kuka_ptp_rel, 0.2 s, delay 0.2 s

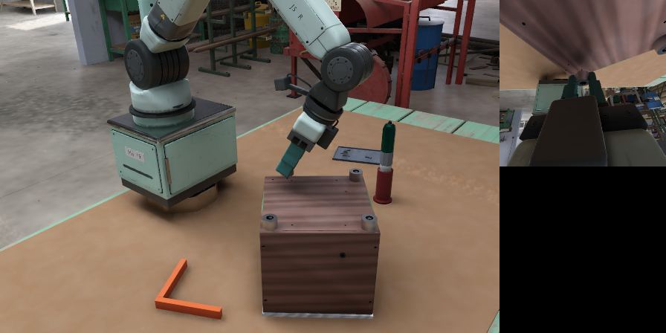R joints 5 39 9 99 -14 71 -8, 403 -56 235, -45 -16 -88, 33 -94 1, 25. Camera 890 -694 634, -61 66 -45, 75 66 -4

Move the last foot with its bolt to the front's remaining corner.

PTP_REL {A1 -0.09, A2 0.16, A3 -0.06, A4 0.42, A5 0.24, A6 -0.53, A7 0.50}
GRIP(0.2)
